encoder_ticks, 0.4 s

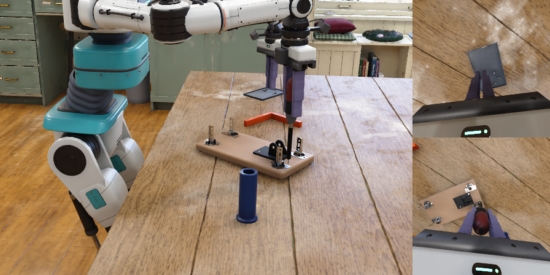R joints 91 42 -85 71 -91 93 4, 574 -307 181, 3 1 -100, 42 -91 0, 33. L joints 69 51 -75 71 -102 84 59, 534 398 40, -1 0 -100, -66 75 1, 7. Torso joints 343. Base. Camera 485 -1640 619, -9 93 -36, 100 10 1
3082,2529,1076,2854,1008,3107,2090,33,2829,2632,1193,2850,892,3003,2721,7,343,0,0,2048

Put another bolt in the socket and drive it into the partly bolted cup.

3076,2529,1075,2853,1005,3101,2089,0,2829,2633,1193,2851,892,3002,2721,9,343,0,0,2048
